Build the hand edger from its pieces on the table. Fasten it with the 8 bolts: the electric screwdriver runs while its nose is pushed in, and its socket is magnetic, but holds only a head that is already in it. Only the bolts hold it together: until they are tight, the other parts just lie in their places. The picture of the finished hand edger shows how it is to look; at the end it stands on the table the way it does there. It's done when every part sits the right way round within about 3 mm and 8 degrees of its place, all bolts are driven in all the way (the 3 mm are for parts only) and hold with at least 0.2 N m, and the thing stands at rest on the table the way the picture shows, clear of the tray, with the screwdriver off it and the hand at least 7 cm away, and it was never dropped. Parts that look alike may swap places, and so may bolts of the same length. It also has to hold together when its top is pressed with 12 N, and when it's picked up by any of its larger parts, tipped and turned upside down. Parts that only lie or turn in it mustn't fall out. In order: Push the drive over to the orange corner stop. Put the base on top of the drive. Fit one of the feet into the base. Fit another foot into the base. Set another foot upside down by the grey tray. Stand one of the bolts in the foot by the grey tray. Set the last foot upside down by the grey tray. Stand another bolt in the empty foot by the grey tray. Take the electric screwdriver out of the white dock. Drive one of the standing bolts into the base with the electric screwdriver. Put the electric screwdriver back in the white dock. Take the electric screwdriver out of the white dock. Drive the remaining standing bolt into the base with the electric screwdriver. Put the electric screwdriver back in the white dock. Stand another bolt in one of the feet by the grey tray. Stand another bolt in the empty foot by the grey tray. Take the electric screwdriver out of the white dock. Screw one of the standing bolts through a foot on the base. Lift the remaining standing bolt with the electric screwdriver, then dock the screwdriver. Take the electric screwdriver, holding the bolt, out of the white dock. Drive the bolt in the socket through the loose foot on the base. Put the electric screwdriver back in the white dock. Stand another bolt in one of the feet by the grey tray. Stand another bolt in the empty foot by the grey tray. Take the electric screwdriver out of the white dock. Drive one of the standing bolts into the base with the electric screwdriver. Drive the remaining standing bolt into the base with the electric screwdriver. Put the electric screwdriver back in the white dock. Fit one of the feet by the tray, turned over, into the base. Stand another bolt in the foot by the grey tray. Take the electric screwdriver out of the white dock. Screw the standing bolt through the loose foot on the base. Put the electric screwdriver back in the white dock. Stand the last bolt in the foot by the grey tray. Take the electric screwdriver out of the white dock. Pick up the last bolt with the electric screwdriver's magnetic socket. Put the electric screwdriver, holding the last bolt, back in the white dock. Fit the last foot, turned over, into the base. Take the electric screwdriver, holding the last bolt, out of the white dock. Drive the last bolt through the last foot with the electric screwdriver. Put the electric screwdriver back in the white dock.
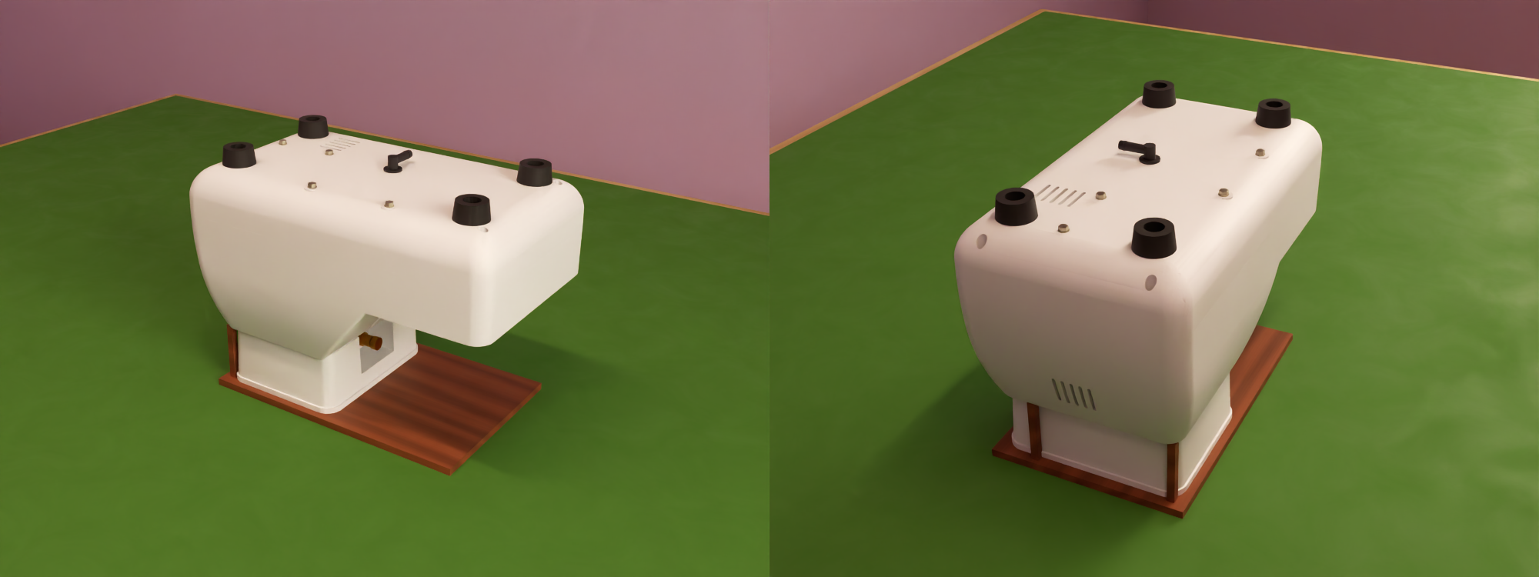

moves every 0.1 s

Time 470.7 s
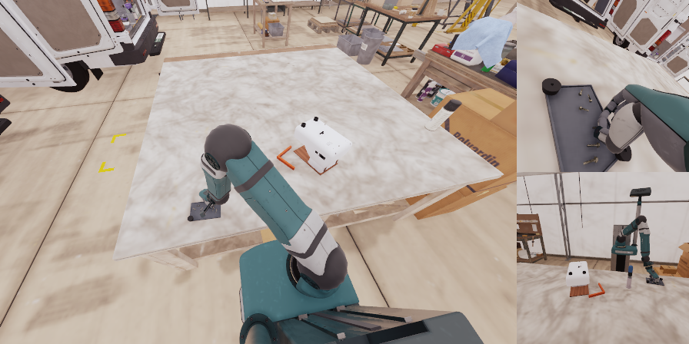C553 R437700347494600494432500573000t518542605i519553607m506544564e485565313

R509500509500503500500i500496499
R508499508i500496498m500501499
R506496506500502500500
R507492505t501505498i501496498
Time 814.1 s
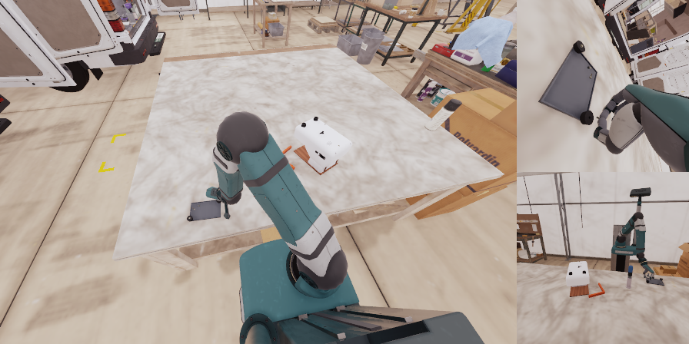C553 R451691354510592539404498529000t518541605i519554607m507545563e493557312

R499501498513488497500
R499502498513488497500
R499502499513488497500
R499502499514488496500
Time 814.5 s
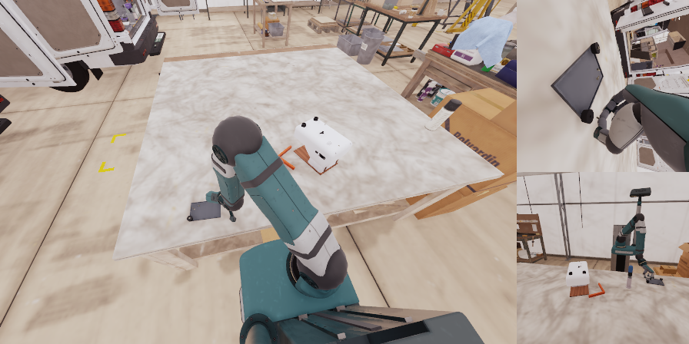C553 R451691354504580560400500508000t518541605i519554607m507545563e490560312

R499502499514488496500
R499502498514489497500
R500502498515490498500
R500502498516491499500
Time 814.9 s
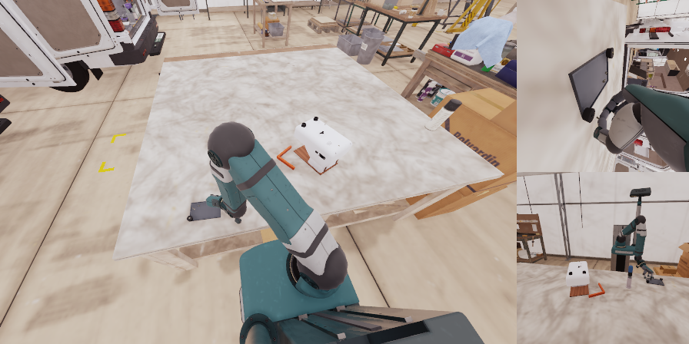C553 R450691354497565576400504492000t518541605i519554607m507545563e486564314

R500502498516491500500
R500502497516492500500
R500503498516493500500
R500503498516494500500
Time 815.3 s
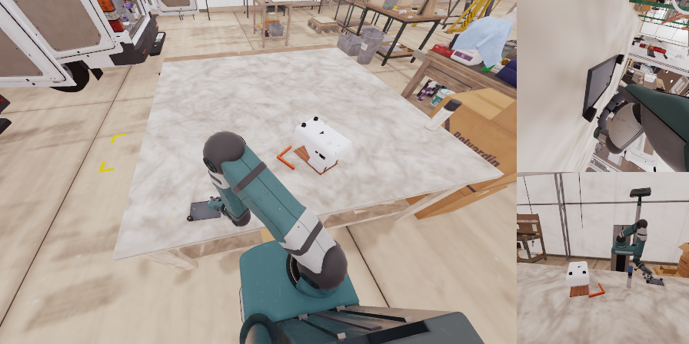C553 R450692354487545588402508482000t518541605i519554607m507545563e481573316

R500502499512495500500
R501501499508497500500
hold
hold
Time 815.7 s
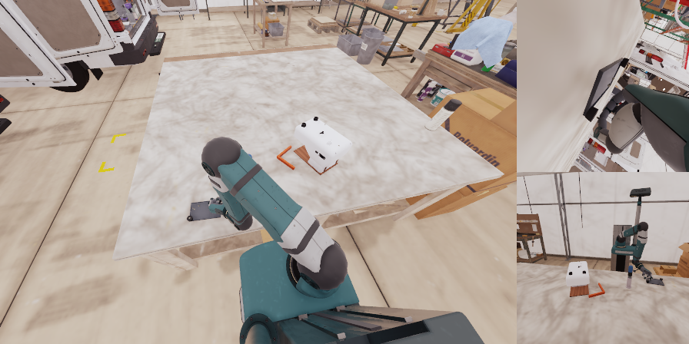C553 R450692353484536592403510479000t518541605i519554607m507545563e479578318

R500500500501500500500
hold
R500500500500500500500
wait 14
R500502500
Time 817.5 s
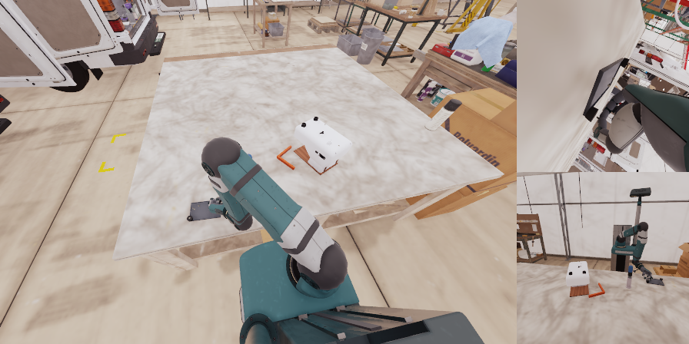C553 R449692353484535592403510479000t518541605i519554607m507545563e479578318

R500504500
R500504500
hold
hold
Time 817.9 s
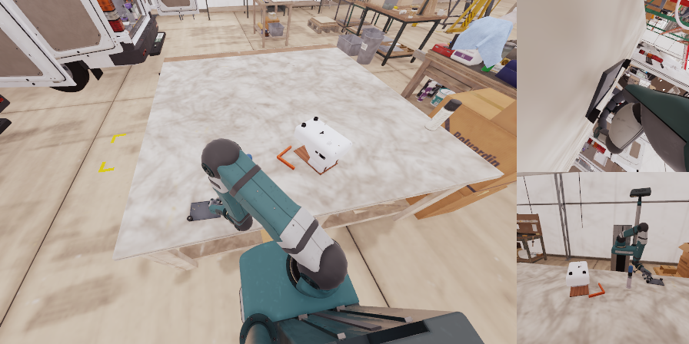C553 R449693353484535592403510479000t518541605i519554607m507545563e478580318

hold
hold
hold
hold
R500499500
R500498500
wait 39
R500499500
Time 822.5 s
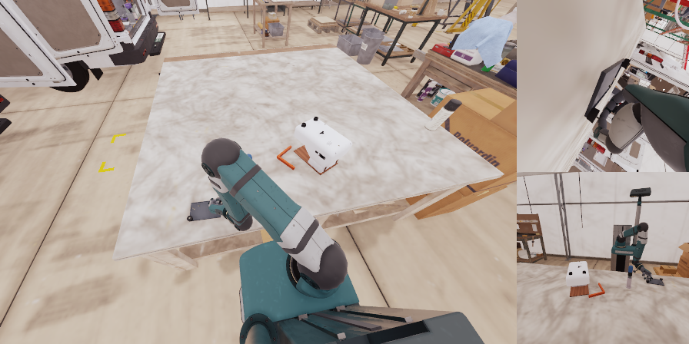C553 R449693353484535592403510479000t518541605i519554607m507545563e478579318

hold
R500499500
Rt501502499
hold
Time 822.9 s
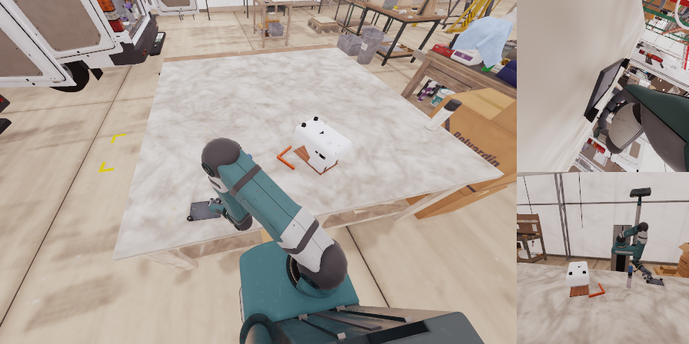C553 R449692353484535592403510479000t518541605i519554607m507545563e479579318

hold
hold
hold
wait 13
R500502500
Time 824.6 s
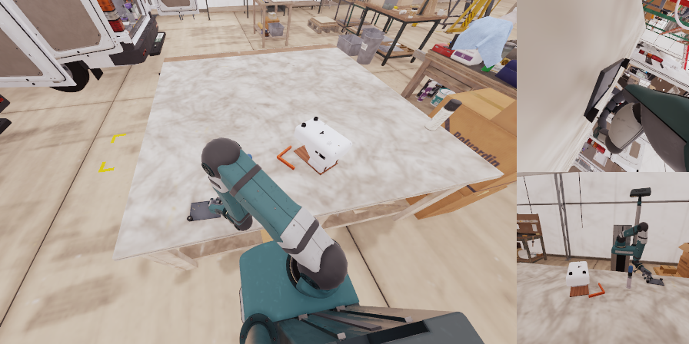C553 R449692353484535592403510479000t519541605i519554607m507545563e479579318

R500504500
hold
hold
hold
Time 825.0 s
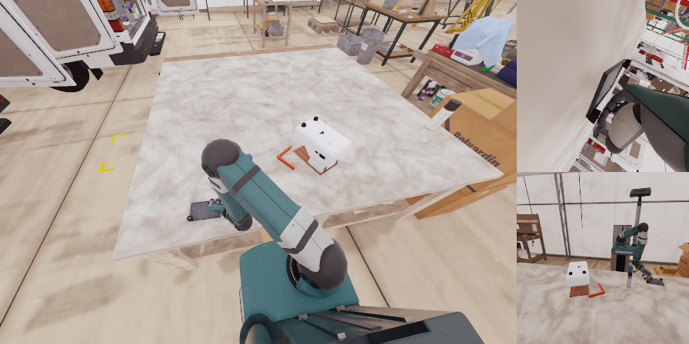C553 R449693353484535592403510479000t519541605i520554607m507545563e478580319

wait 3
R500500500
R500502500
hold
R500501500
hold
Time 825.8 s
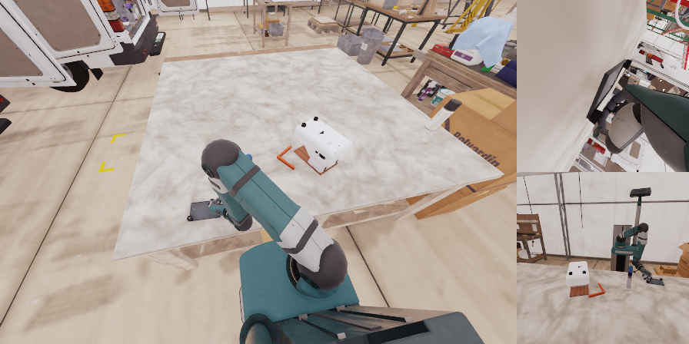C553 R449694353484536592403510479000t519541605i519554607m507545563e478581319

hold
hold
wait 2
R500500500
R500499500
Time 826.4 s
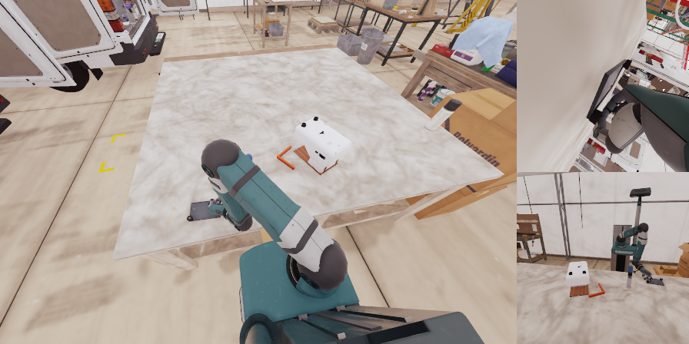C553 R449694353484536592403510479000t519541605i519554607m507545563e478581319

hold
hold
hold
hold
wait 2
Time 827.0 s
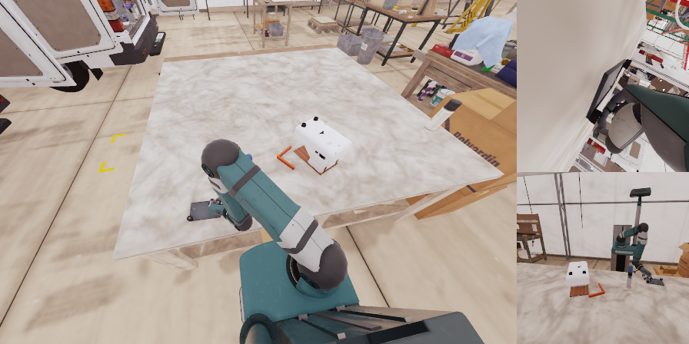C553 R449694353484536592403510479000t519541605i519554607m507545563e478580319

hold
hold
R499500501
hold
R500500500
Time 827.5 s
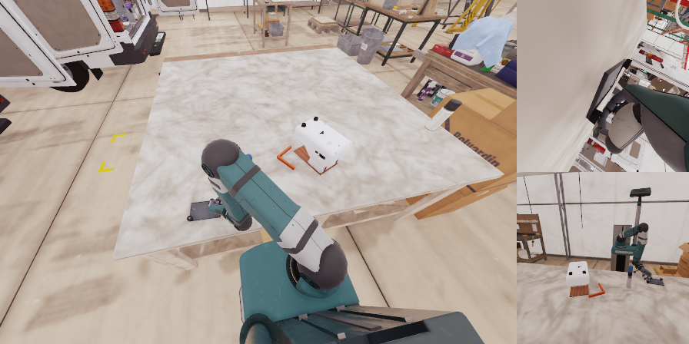C553 R449694353484535592403510479000t519541605i520554607m507545563e478580319

hold
hold
hold
R500501500
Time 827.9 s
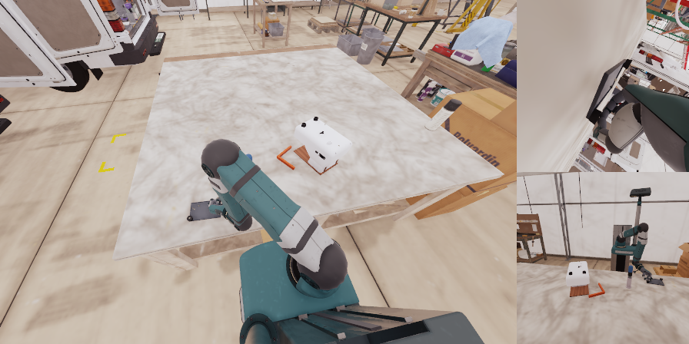C553 R449694353484536592403510479000t519541605i519554607m507545563e478580319

hold
hold
Ri500497499
hold
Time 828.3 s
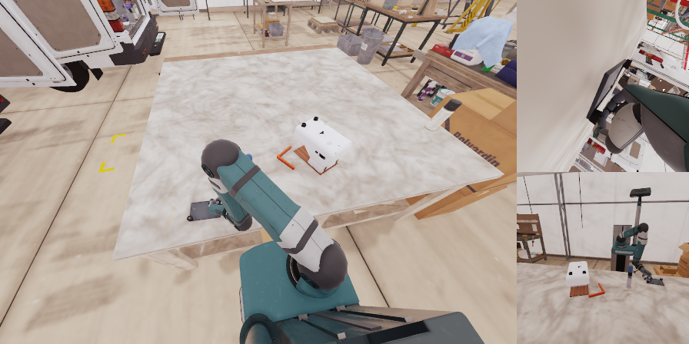C553 R449694353484536592403510479000t519541605i519553607m507545563e478581319

Rt500503499
hold
hold
Rt500502499i500498499
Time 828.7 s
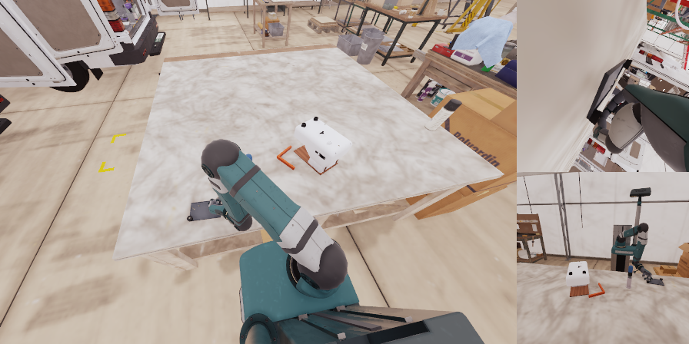C553 R449694353484536592403510479000t518541606i519553607m507545563e478581319

Rt500500499i500499500
Rt500498500i500502500
Rt500496500i499504500
Rt500492500i499509500m500500502
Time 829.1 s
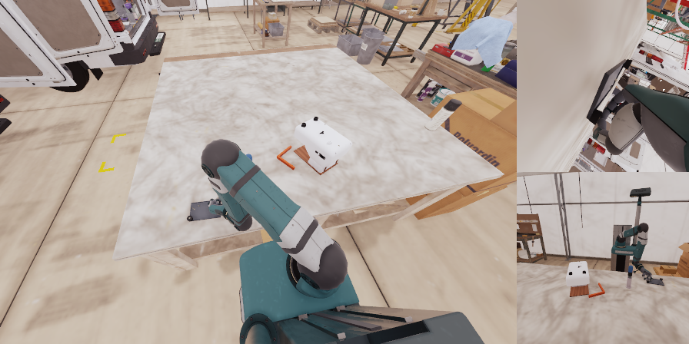C553 R449694353484536592403510479000t518539605i519555607m507545563e478581319

Rt500491501i499509501m500499505
Ri499507500m500500506
Rt500497501i500502501m499500506
R501498500m499500506
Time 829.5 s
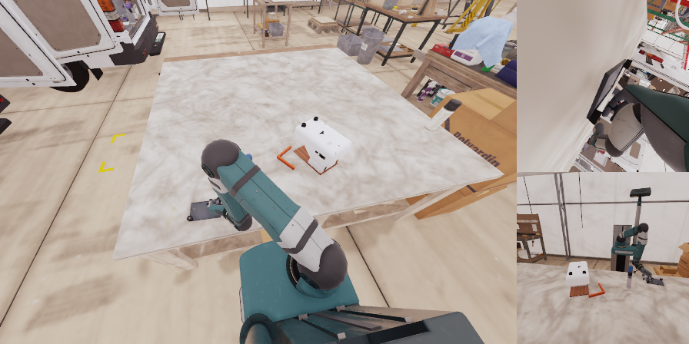C553 R449694353484536592403510479008t518531606i518564608m507544569e478581319

R502493499499500500500t499501500i500499500
R502490498497501501500
R501492499494503501500m500500501
R501496501490504502500i500499500m500500501
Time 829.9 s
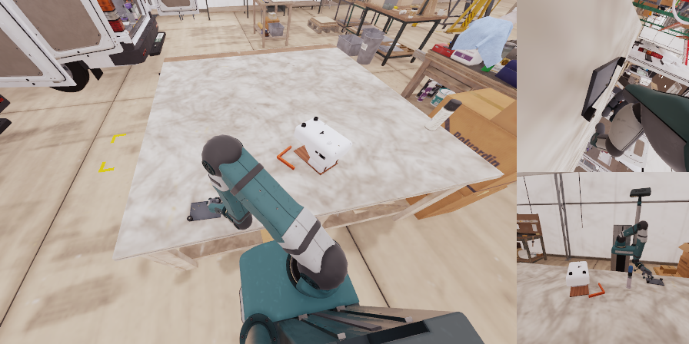C553 R450691353486541590402507481007t517532606i518563608m506544573e480576317

R501497502487506503500
R501497502485507503500
R500497501484508503500
R500498501484508503500i500499500
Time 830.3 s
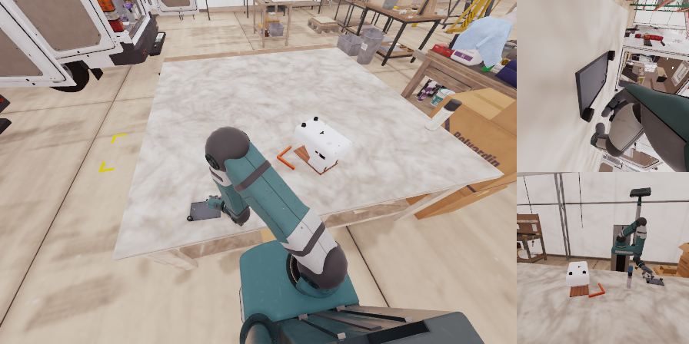C553 R450690353492560580400499491006t517532606i518563608m506544574e484569315

R500498501485508502500
R501497501485509502500t500501499
R501497502485510503500t500501500
R500497502485510503500
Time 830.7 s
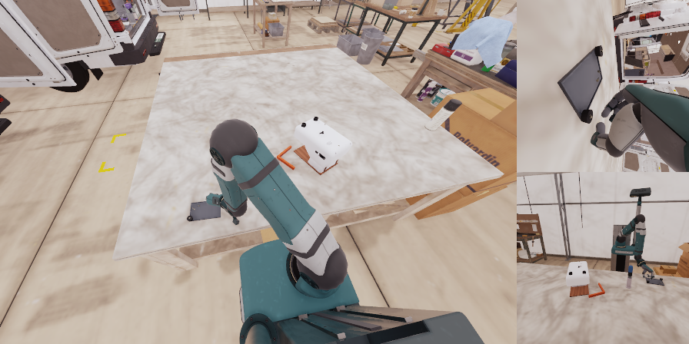C553 R451690353500576565400495506005t517533606i518562608m506544574e488562313

R500497502485510502500
R501497502486510502500i500499500
R501498502486511502500
R500499502486511502500
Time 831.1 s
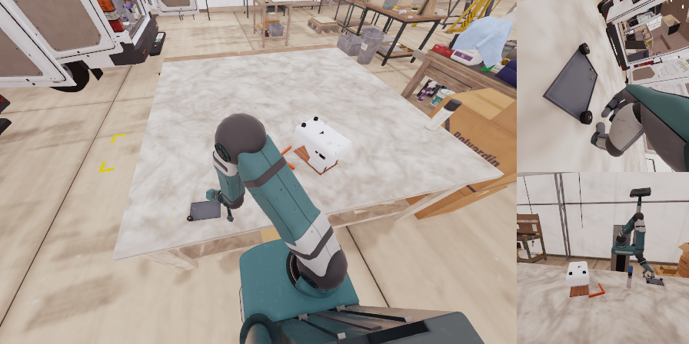C553 R451690353505587549402494521005t517533606i518562608m506544574e492558311

R501498503487512502500
R501498503487512501500
R501498503488511501500
R501499502490510501500
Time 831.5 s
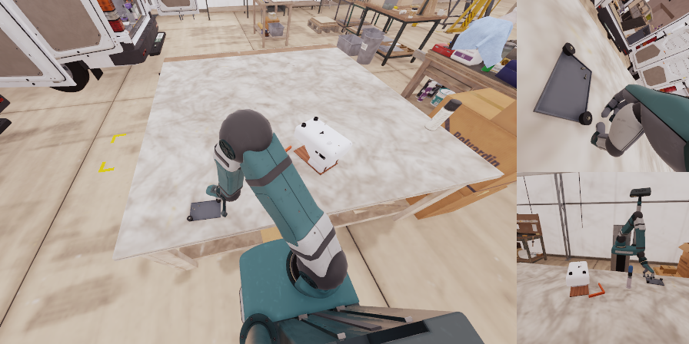C553 R452689354510595530408498538005t517533606i518562608m506544574e494555311

R500499502493508501500
R500500501495505500500
hold
hold
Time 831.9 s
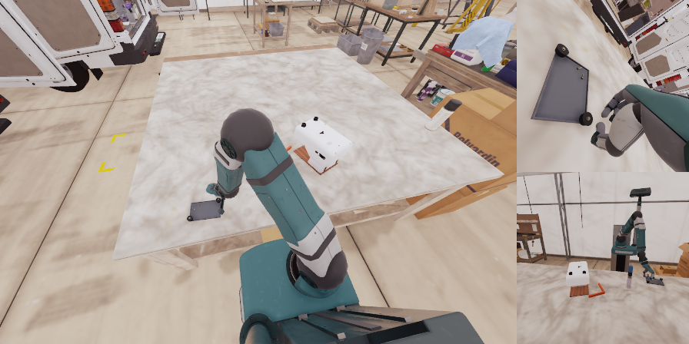C553 R452690354512597521411501545005t517533606i518562608m506544574e495555311

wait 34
Rt500499501i500501502m500500501
Rt501493509i499509511m500500511
Rt501477517i501525517m499514535
Rt501464516i504537513m498537547
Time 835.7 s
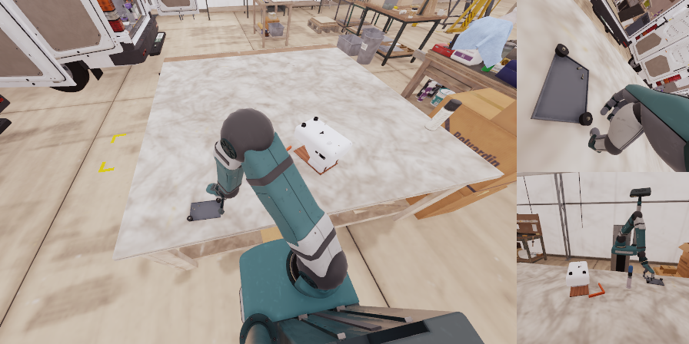C553 R452690354512597522411501545031t518518620i518580624m505548599e495555311

Rt499467508i506529505m501558537
Rt497477500m502543516
Rt497489498i503507498m502526501
Rm501512499
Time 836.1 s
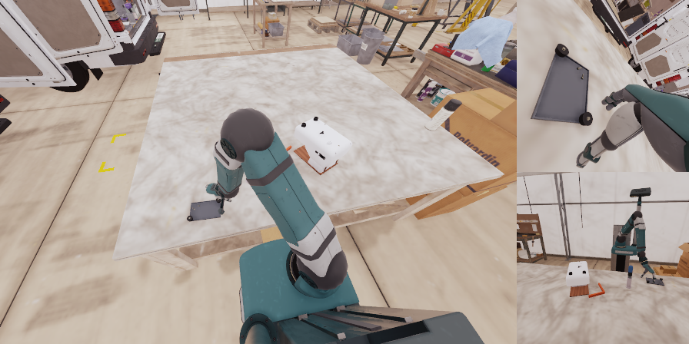C553 R452690354512597522411501545096t516489624i523603625m506599626e495555311

hold
hold
hold
R500496500500501501500t500502500i500497501m500499500
R500486501499502501500t500506502i500495502m500496501
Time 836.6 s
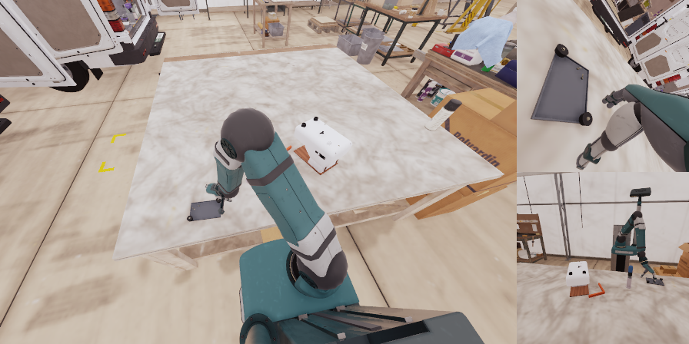C553 R452689354512597521411501546096t515488623i524606624m507606625e495555311

R502476504498504501500t500514503i500488502m500491500
R509468509496508502500t500522504i499485502m500487500
R516464515496511502500t500519503i499488501
R523465520496514502500t501525500i499487500m500487500
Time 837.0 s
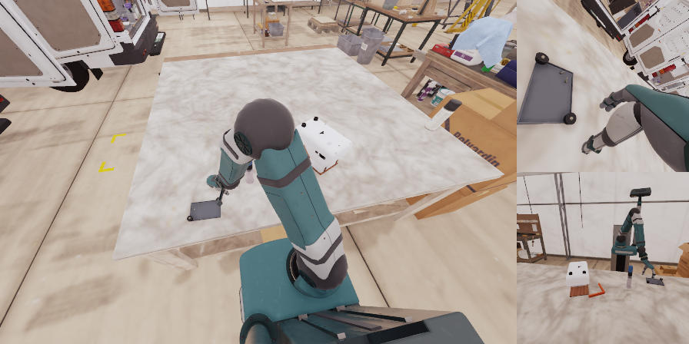C553 R455676357511598516417500555068t515508627i523590627m507594625e504546305

R528467523496515503500t500513499i500492500m500492500
R528467526496516503500t501514497i500491499m500491499
R529467527496515502500t499485498i501498499m500500501
R531467526496515502500t499481498i501508499m500505500
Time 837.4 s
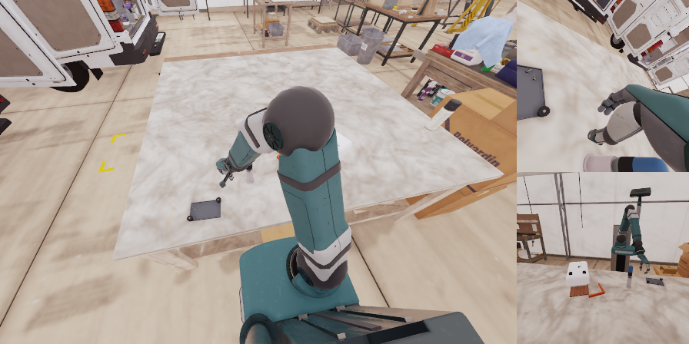C553 R466662367509599507431501573044t516522626i523579626m507584625e515540300

R533466525496516503500t499488499i501504499m500499500
R534465524497516503500t500492499i500507499m500503499
R534466523497515503500m500502500
R532468521497514502500i500504500
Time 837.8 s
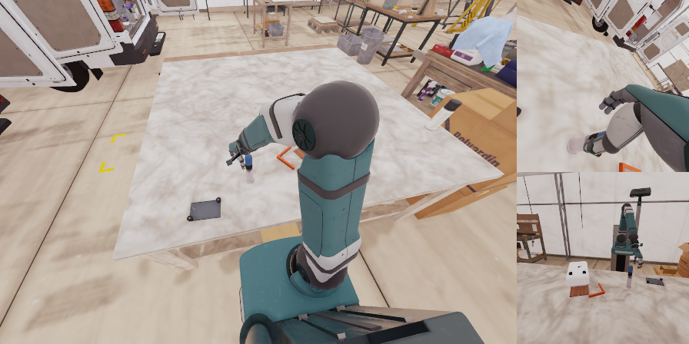C553 R478649375505600501448502585065t515507625i524586625m507587625e524535294

R529473518497513502500
R523480513498510502500
R516488509499506501500
R508494505
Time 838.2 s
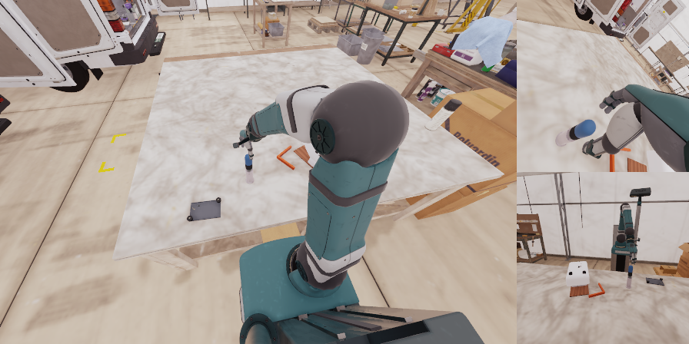C553 R489638382501600497464504593069t515505624i524589625m507589625e528534291

hold
hold
hold
hold
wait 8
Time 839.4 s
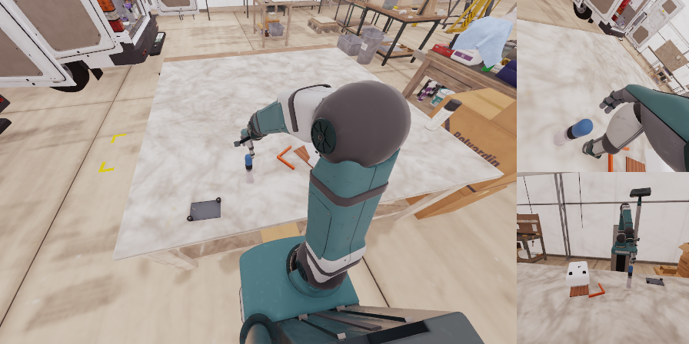C553 R490638382502600497464504593069t515505624i524589625m507589625e529534291

R499505501500499499500
R498514502499497498500
R498524503499496497500
R498531503499496497500
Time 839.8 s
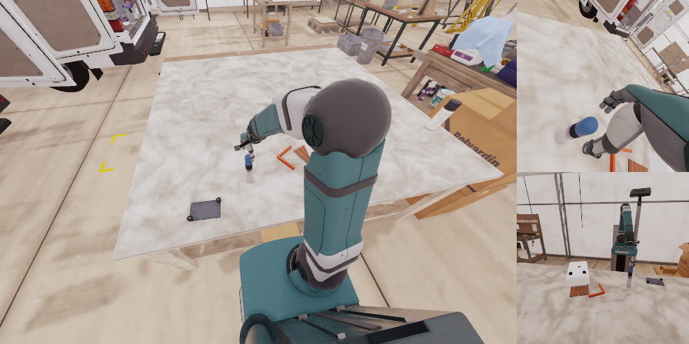C553 R489645383505600495460506591070t515505624i524589625m507589625e527535295

R498534501
R499534499500499499500
R499532498t500501500i500499500m500499500
R499529499
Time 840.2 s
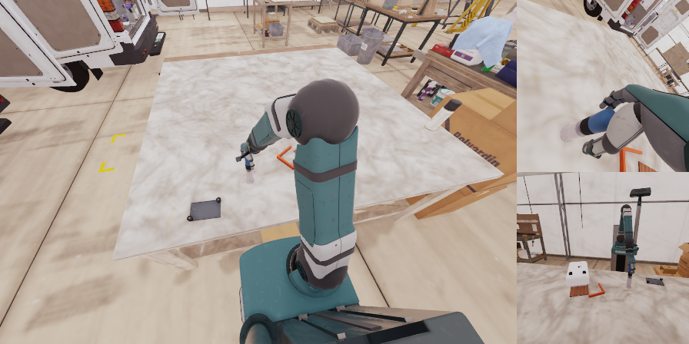C553 R489660383506600495458507591069t515505624i524589625m507589625e523540304

R499523500t500505500i500495500m500495500
R500517500t500505500i500495500m500495500
R500513499t500503500i500499500m500499500
R500512499t500512499i500494500m500494499
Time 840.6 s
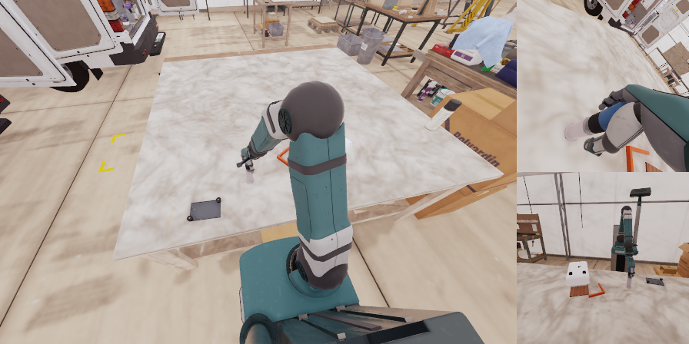C553 R488667383506600495458507591060t515510624i524585625m507585625e521543310

R500509499500500500500t501523497i499488499m500489498
Rt502531494i499483498m499484497
Rt502525494i499485498m499485497
Rt499488502i501504501m500504502
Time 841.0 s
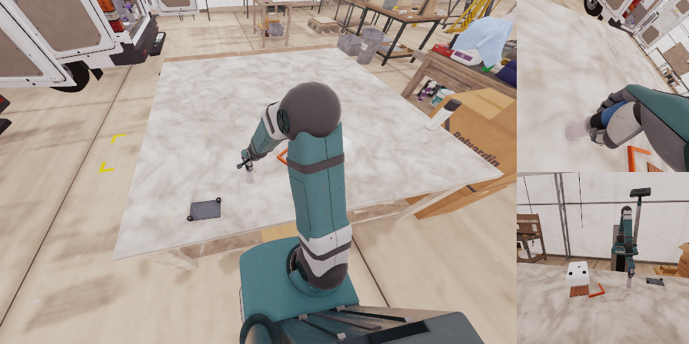C553 R488668383506600495458507591030t516528623i523572624m506572624e520544311

Rt499484502i501507501m501506502
Rt499483502i501508501m501507502
R501502501t500494500i500503500m500503500
R501502502t500501500m499500500
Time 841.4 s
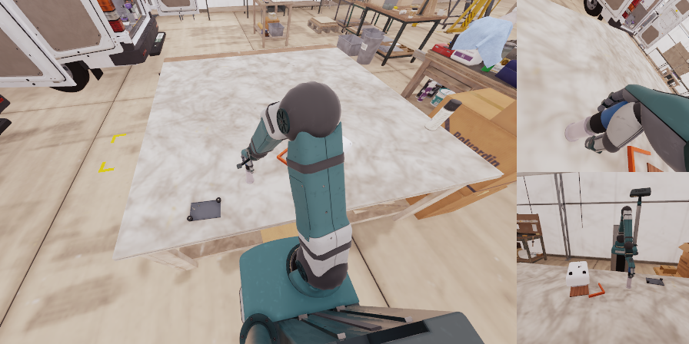C553 R488668383506600495458507591051t515513625i524579625m507579625e520544311

Ri500499500m500499500
Rt500502500i500499500m500499500
hold
Rt500501500
Rt500502500i500498500m500497500
Rt500505500i500495500m500495500
Rt500505500m500495500
